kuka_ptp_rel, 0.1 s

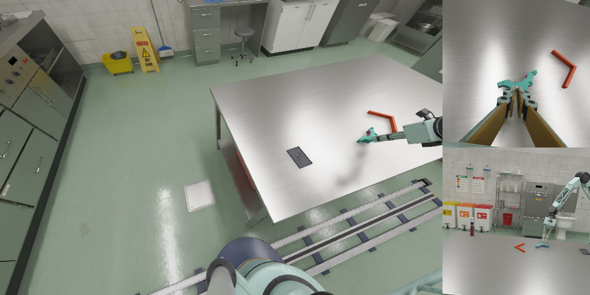R joints 14 42 105 62 23 63, 908 -100 61, 42 24 -87, 71 -69 15, 6. Torso joints 8. Base. Head 38 56. Camera 36 254 666, 44 35 -83, 62 -79 0

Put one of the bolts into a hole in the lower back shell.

PTP_REL {A1 0.00, A2 0.04, A3 0.00, A4 0.10, A5 -0.02, A6 -0.10}
GRIP(6.2)
